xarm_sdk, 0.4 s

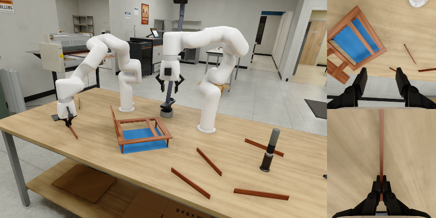R 520 -458 42, 0 0 -100, 89 -46 0, 4. L 363 156 340, -1 4 -100, -17 98 4, 62. Camera 1315 540 646, -85 -37 -38, -42 91 5
right.set_servo_cartesian([519.7, -457.8, 42.4, -179.9, -0.2, 62.3])
right.set_gripper_position(43)
left.set_servo_cartesian([363.2, 156.5, 339.5, 177.6, -0.1, -170.1])
left.set_gripper_position(593)

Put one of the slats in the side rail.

right.set_servo_cartesian([511.1, -435.3, 88.8, -177.5, -0.2, 59.1])
right.set_gripper_position(0)
left.set_servo_cartesian([380.7, 142.4, 335.8, 170.0, -0.1, -140.0])
left.set_gripper_position(348)
